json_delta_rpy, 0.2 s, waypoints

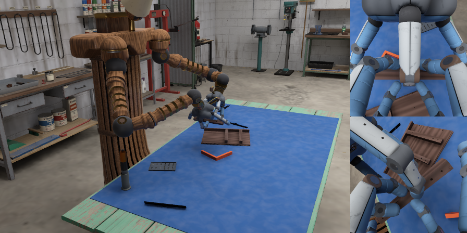R 571 2 179, 0 69 -73, 1 -73 -69, 15, tips 0 -17 163, 128 0 171, 0 17 163, -127 0 171. L 571 14 192, 0 -71 -70, -70 -50 50, 56, tips 0 38 178, 37 1 179, 0 -37 179, -37 0 179. Base. Camera 1345 -1688 866, -48 81 -33, 86 50 -3

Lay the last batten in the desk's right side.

{"right": {"position": {"x": -0.1, "y": 0.2, "z": 0.2}, "rotation": {"roll": 0.0, "pitch": -0.1, "yaw": -0.1}, "grip": 0.00, "thumb": {"thumb_x": 0.0, "thumb_y": 3.2, "thumb_z": -2.0}, "index": {"index_x": 0.1, "index_y": 0.0, "index_z": -0.6}, "middle": {"middle_x": 0.1, "middle_y": -4.9, "middle_z": -3.1}, "ring": {"ring_x": -0.8, "ring_y": 0.0, "ring_z": 0.0}}, "left": {"position": {"x": -1.1, "y": 23.0, "z": 21.3}, "rotation": {"roll": 0.1, "pitch": 0.0, "yaw": -0.1}, "grip": 0.29, "thumb": {"thumb_x": 0.0, "thumb_y": 0.1, "thumb_z": 0.2}, "index": {"index_x": 0.2, "index_y": -0.1, "index_z": 0.0}, "middle": {"middle_x": -0.2, "middle_y": -0.4, "middle_z": 0.0}, "ring": {"ring_x": -0.8, "ring_y": 0.2, "ring_z": 0.0}}, "base": {"forward": -0.1, "left": -0.1, "turn_left": 0.0}}
